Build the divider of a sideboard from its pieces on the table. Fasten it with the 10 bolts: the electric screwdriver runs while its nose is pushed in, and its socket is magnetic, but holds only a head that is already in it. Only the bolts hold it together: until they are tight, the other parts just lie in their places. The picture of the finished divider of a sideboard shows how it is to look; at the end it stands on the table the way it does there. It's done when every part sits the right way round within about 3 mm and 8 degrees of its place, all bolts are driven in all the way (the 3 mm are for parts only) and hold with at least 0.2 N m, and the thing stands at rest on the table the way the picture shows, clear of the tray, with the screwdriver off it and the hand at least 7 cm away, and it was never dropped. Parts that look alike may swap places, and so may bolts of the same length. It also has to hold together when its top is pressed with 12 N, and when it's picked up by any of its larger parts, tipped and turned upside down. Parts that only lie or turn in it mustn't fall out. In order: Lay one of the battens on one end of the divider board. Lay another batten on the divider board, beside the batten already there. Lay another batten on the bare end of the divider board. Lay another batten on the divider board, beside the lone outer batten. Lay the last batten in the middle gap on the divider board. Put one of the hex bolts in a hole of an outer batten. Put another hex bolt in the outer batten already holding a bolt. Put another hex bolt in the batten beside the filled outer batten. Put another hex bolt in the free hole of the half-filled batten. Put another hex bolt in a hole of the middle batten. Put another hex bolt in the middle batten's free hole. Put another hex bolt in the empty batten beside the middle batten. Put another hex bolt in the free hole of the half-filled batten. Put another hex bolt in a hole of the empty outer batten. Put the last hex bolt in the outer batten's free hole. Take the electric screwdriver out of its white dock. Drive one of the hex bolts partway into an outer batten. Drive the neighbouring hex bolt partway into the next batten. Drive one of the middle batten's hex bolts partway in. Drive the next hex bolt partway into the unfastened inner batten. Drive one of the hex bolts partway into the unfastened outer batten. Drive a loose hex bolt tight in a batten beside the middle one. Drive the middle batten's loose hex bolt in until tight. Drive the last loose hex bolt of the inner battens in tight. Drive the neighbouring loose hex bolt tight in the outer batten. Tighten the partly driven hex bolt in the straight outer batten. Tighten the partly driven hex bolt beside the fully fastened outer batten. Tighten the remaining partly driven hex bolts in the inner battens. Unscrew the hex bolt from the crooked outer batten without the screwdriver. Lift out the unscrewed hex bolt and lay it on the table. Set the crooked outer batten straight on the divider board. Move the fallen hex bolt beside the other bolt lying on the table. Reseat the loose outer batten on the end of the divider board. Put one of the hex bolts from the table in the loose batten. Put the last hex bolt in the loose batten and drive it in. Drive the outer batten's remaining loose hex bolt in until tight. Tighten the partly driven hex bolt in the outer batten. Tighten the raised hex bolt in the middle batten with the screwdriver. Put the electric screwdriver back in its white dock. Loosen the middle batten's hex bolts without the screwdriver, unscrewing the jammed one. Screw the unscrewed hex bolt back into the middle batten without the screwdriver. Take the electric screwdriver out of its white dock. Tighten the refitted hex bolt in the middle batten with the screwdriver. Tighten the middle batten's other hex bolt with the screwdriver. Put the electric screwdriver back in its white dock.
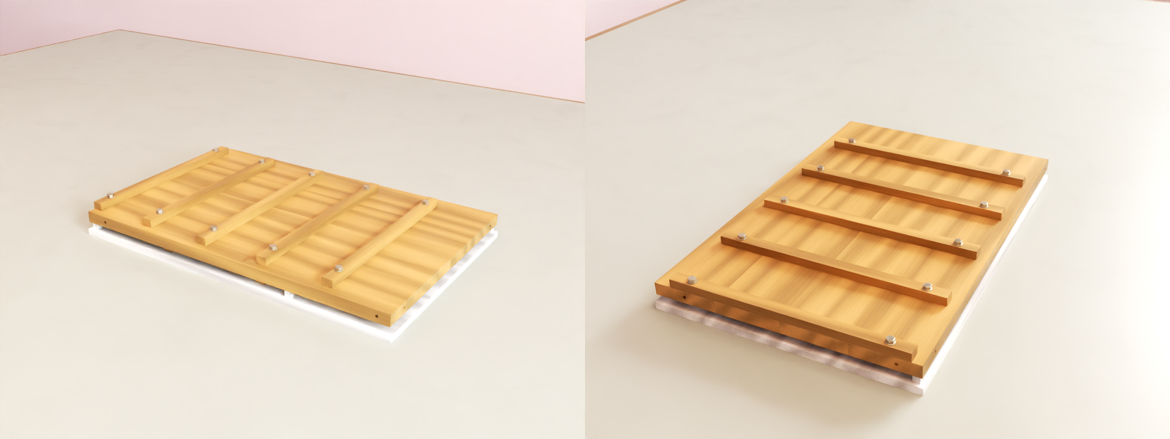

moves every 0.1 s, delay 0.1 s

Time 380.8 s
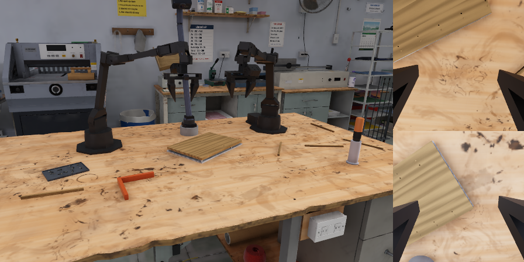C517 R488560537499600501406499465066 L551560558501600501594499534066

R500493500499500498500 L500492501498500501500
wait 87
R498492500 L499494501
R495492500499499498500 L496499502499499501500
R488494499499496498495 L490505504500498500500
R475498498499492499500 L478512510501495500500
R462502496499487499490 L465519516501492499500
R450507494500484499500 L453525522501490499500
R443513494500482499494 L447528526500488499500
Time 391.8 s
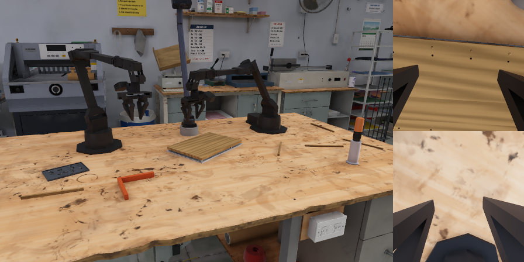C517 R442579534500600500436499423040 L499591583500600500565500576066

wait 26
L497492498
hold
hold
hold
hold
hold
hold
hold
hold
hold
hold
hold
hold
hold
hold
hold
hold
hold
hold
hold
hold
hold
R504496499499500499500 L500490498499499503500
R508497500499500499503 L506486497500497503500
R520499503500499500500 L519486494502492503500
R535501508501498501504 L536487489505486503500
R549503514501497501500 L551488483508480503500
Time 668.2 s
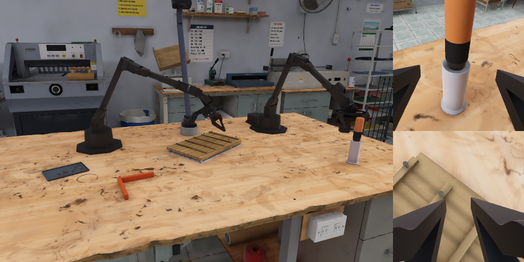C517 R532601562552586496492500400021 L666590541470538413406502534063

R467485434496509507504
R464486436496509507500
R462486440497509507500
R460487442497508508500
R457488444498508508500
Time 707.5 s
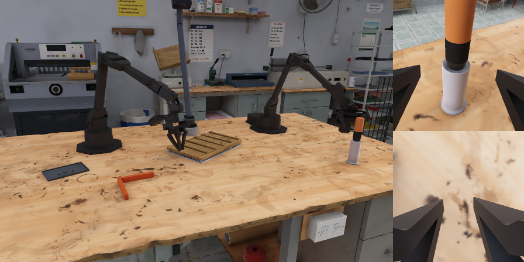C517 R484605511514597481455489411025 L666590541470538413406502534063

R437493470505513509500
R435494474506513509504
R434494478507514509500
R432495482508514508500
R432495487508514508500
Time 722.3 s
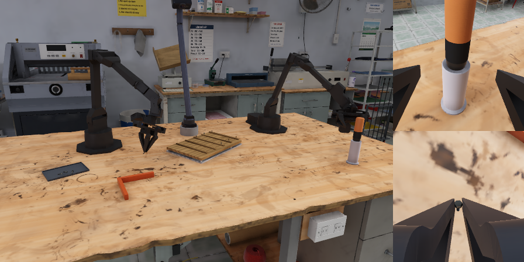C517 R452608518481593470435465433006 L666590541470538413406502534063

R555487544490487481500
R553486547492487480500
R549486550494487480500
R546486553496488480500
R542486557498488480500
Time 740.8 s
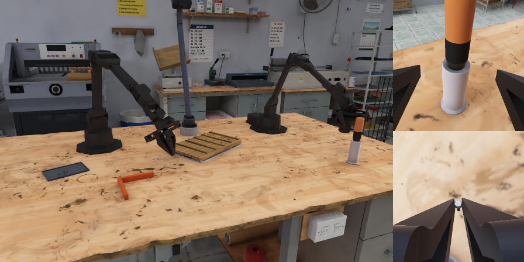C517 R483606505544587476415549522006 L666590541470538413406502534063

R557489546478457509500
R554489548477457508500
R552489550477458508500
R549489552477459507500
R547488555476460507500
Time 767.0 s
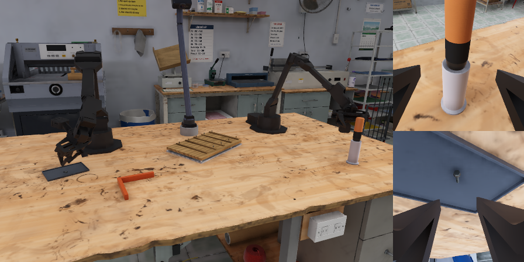C517 R381612498449582525461504408030 L666590541470538413406502534063

R499501500500500501500
R499505499500499500488
R500510499
R499516499
R499517499499499501500
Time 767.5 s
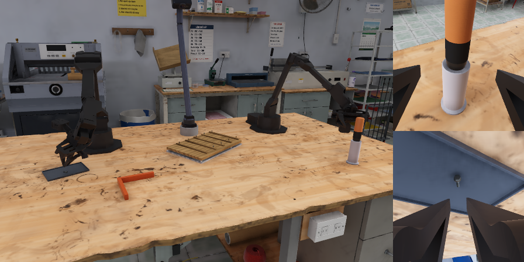C517 R381614498449582525461504408014 L666590541470538413406502534063

R499516499
R499512499
R500508499
R500504498499499500500
R501500498498500499500
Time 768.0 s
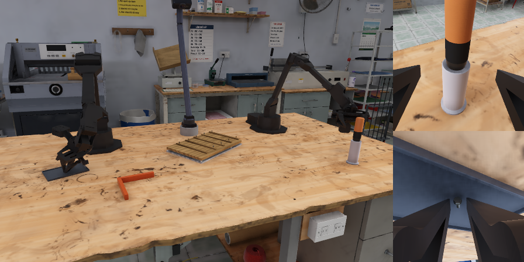C517 R381620498448582525461503408014 L666590541470538413406502534063

R501498497
hold
R501497498499500499486
hold
hold
hold
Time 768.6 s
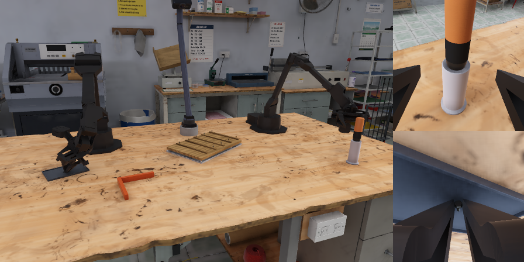C517 R381620498449582524462503408006 L666590541470538413406502534063

hold
hold
hold
hold
hold
hold
hold
hold
hold
hold
hold
R500497498498500500500
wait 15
R501494497
R501489495497500499500
R503481494
R505472493496499498500
R516468488491498498500
R531470482486497497500
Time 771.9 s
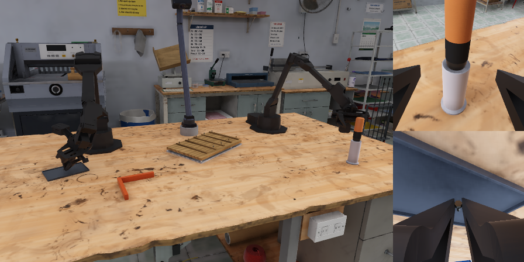C517 R381617498449583524462503408006 L666590541470538413406502534063

R548476476480496495500
R560480474477495493500
R568483475475494491500
R572484478475495489500
R575484482477495487500
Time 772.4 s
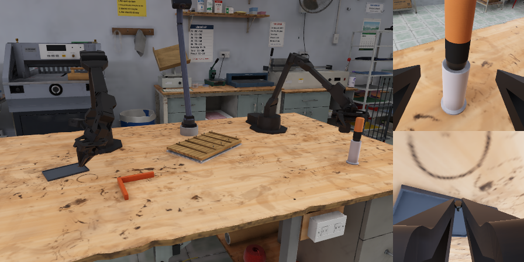C517 R400612491454589501466484407006 L666590541470538413406502534063

R577484486478496486500
R577483491480496484500
R578483495481497483500
R577485500483497482500
R577488505485498482500
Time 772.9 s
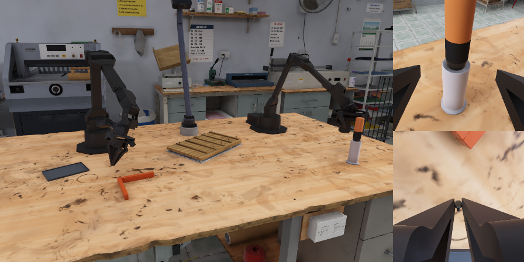C517 R429610489470593477465467412006 L666590541470538413406502534063

R576490510488498482500
R575490514490498481500
R573490519491498481500
R573489523492499480500
R572488527494499480500
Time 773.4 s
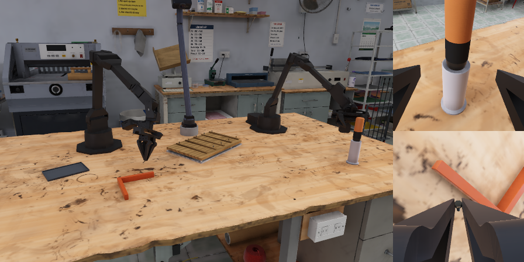C517 R457608495492593464457464417006 L666590541470538413406502534063

R571487530496499479500
R568487533497499479500
R567487536499499479500
R565487540500499479500
R564487544502499479500
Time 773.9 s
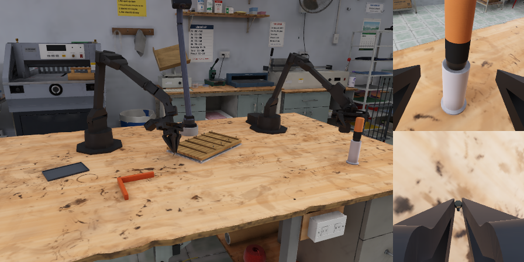C517 R482606509516590460449473418006 L666590541470538413406502534063

R561487547503500479500
R559487550504499479500
R553488549505498481500
R547490546506495483500
R535498534505492487500
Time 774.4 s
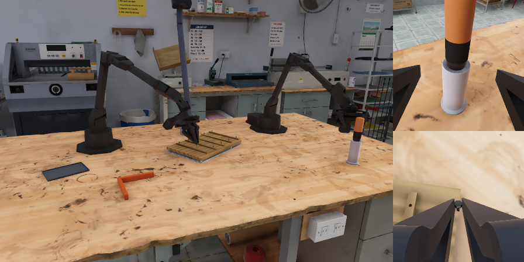C517 R505604530540585467445494417006 L666590541470538413406502534063

R522506520503489491500
R511509508501489494500
R504509502501492497500
R501505498501496498500
hold
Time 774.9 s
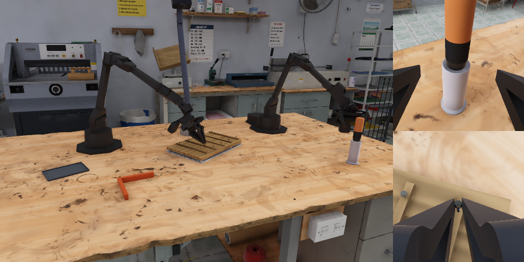C517 R510607536550583475456500410006 L666590541470538413406502534063

hold
hold
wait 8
R502499499500498499500
R502502500501496498500
R502505499502494498500
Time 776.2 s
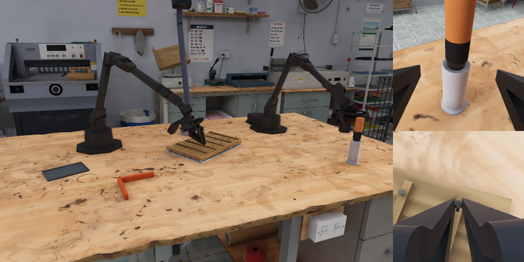C517 R510608535550583476457501410006 L666590541470538413406502534063

R502507499502493497500
R502506498502495497500
R502505498501496497500
R502503498501498498500
R503502498500498498500
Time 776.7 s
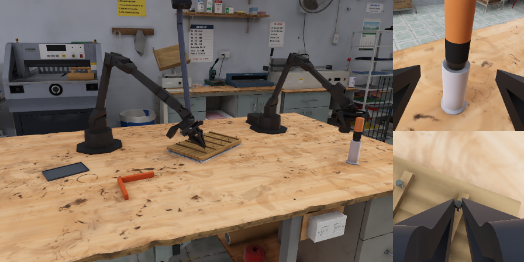C517 R510611536553583483465503406006 L666590541470538413406502534063

R504499498
R506497497500500498500
R507496497500500498500
hold
hold
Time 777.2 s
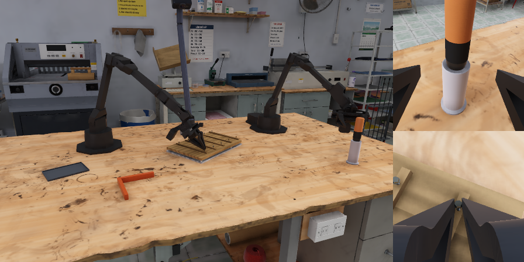C517 R511613535554583484467503406006 L666590541470538413406502534063

R506492497
hold
hold
hold
hold
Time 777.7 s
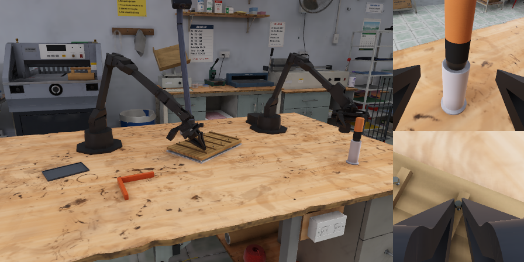C517 R511613535554583484467503406006 L666590541470538413406502534063

R506492497499500497514
R506492497499500497508
hold
hold
hold
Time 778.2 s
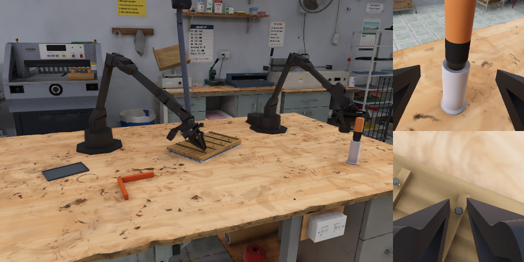C517 R511613535554583484467504406014 L666590541470538413406502534063

R502487499
R499480500499500497503
R495469503
R492456506500499497504
R493448507
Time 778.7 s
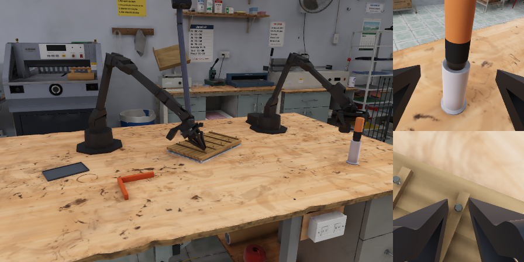C517 R510612535554583484467503406017 L666590541470538413406502534063

R496448507500498496500
R499457505
hold
R505475501
hold
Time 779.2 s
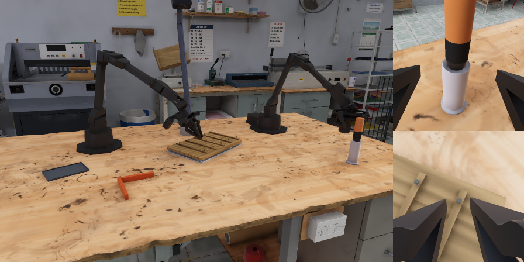C517 R507601537554583486468504405020 L666590541470538413406502534063

hold
hold
hold
hold
hold
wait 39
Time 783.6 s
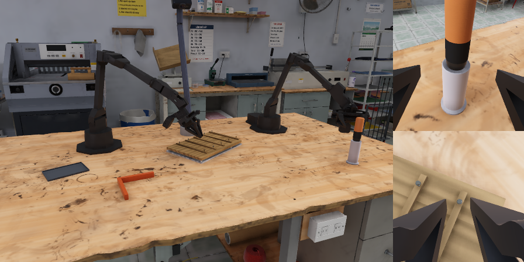C517 R507600537554583486468504405020 L666590541470538413406502534063

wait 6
L501491498
L501492494
L500494489498500499494
L498496478
L495498468498500499492
L493497464
L493496465498500499494
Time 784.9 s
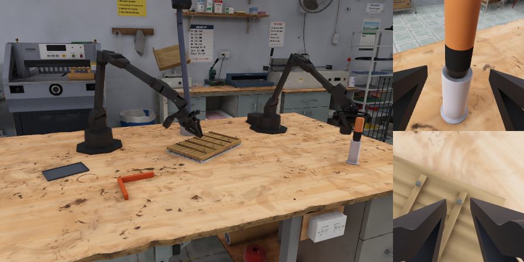C517 R507600537554583486468504405020 L665592535469538413406502534051

L495494470
L497493474
L499492480
L500492486
L501492491
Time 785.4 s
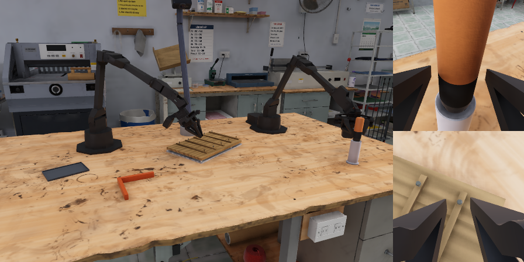C517 R507600537554583486468505405020 L662592525469538413406503534045

L502492494497499499503
hold
L502492496498500499460
L502493497498500499460
L501493497498500499460
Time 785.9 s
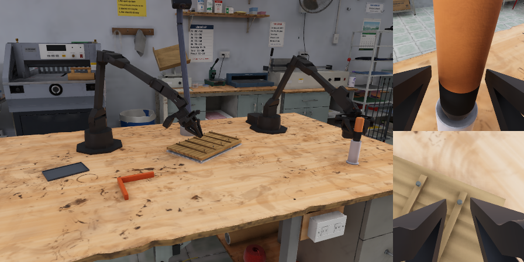C517 R507600537554583486468505405020 L662592524470538413406503534036

L501492497498500499464
hold
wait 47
R505486501 L501489497
R506490504499498498500 L501478496496500498500
R508495511500494499503 L500466496495500497500
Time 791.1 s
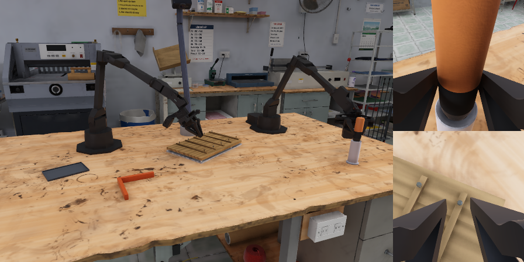C517 R507599537554583486468505405020 L662592524469538413406502534030

R514497525501486501500 L501454496
R519498539502478502495 L502442497
R524498554503472501500 L502434497
R526497563504468500493 L501431498
R527496567505466498500 L500431499
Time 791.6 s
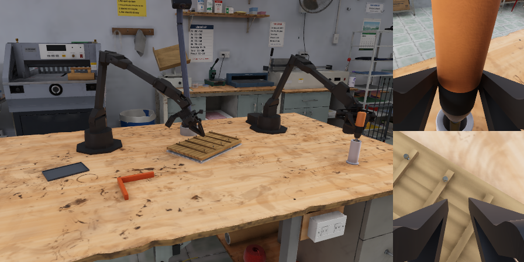C517 R512601550553585500493504400013 L662583524469538413406501534030

R527496568507465496497 L499430499495500495500
R527495567508466494500 L498429501495499495500
R527495566509466492500 L494431504
R527494566510466489500 L482441510496500497500
R527494566510467486500 L467454517497501498500
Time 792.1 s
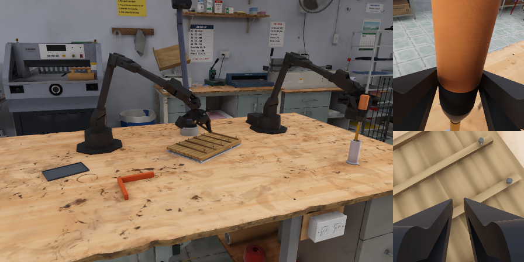C517 R520603573548583529539510408009 L662568524471538412405502532030

R527493565511468484500 L451468524498503500500
R526493561511470483497 L440481529498504500500
R523496553511475484500 L436488531498505501500
R518500540509482486500 L435491532497505501500
R512506524506490491500 L435493533497506501500
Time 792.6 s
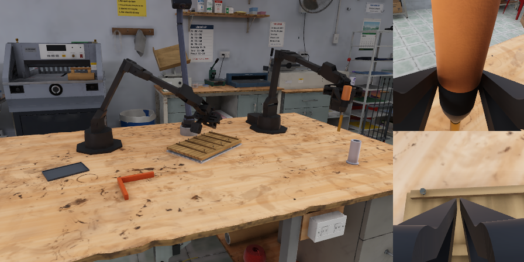C517 R529605599541567562579508439003 L643562534466540415407500537030

R508508512 L435494533496506500500
R506505505 L435494533496507500500
R505501502 L435495534496508500500
R505497501 L435495534495509500500
R504496501 L436496534495510500500
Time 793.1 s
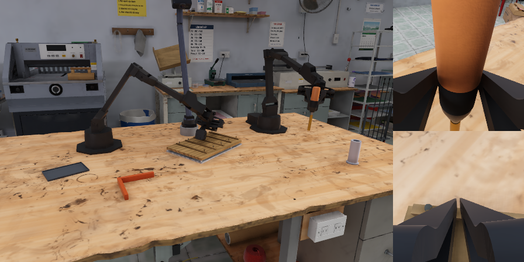C517 R530610604540563567583507445003 L619565545458539418411499545030

R503498500500501499500 L436497534495512500500
R501502499500501500500 L436498534495513500500
R500505498499500501500 L435498534495514500500
R498507498 L435498534495515500500
R498508498 L435498534495517500500
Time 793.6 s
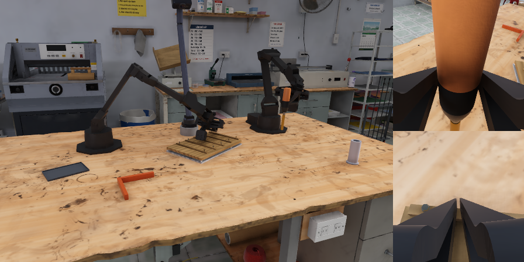C517 R530610604540563567583506444003 L594568559444537425420501560030

L436497534495518500500
L436497534496519501500
L436498534497520501500
L436498533498520501500
L438499531498520501500
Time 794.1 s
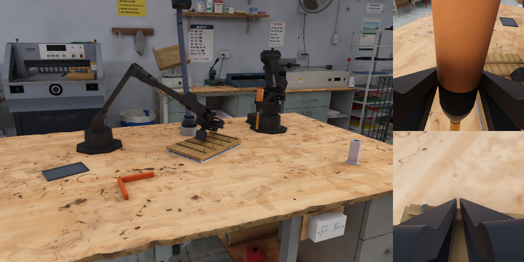C517 R530610604540563567583506444003 L565571574425535444441503581030

L444501528499518501500
L455504523500515501500
L471503516500510501500
L485501509500506501500
L494499503
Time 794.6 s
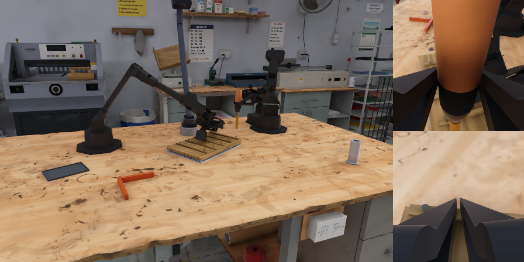C517 R530610604540563567583506444003 L547573584415536461460503592030

hold
hold
hold
hold
hold
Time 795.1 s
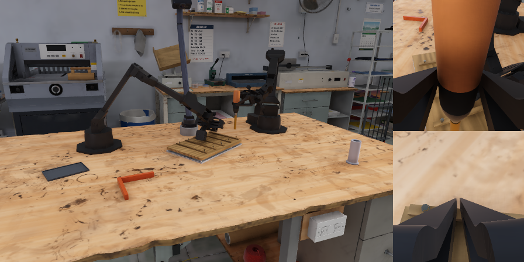C517 R530610604540563567583506444003 L546574585414536463461503592030

hold
hold
hold
hold
hold
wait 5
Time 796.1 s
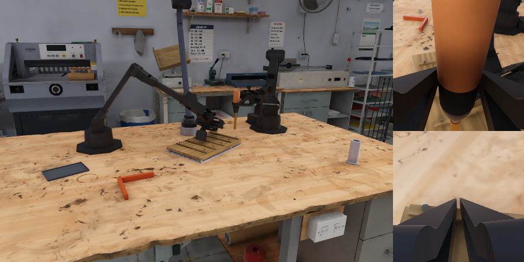C517 R530610604540563567583506444003 L546574585414536463461503592030

hold
hold
hold
hold
hold
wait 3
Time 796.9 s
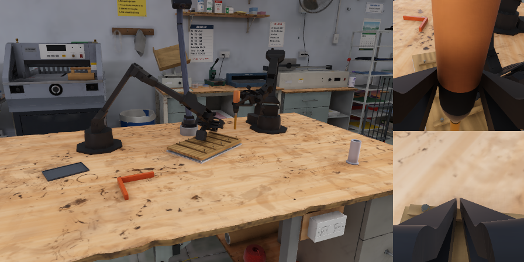C517 R530610604540563567583506444003 L546574585414536463461503592030

hold
hold
hold
hold
hold
hold
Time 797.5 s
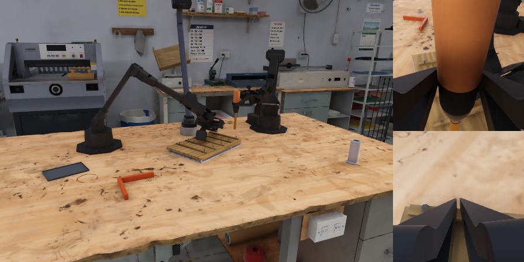C517 R530610604540563567583506444003 L546574585414536463461503592030

hold
hold
hold
hold
hold
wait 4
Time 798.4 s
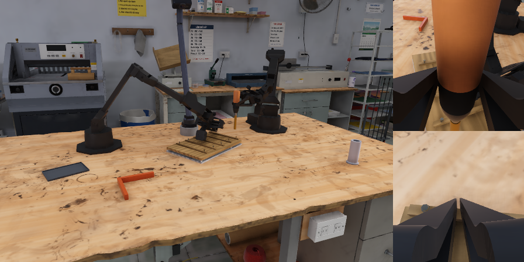C517 R530610604540563567583506444003 L546574585414536463461503592030

hold
hold
hold
hold
hold
hold
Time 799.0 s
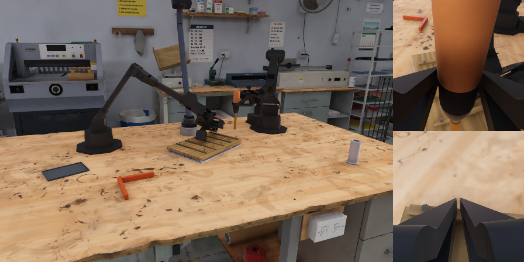C517 R530610604540563567583506444003 L546574585414536463461503592030

hold
hold
hold
hold
L499498500
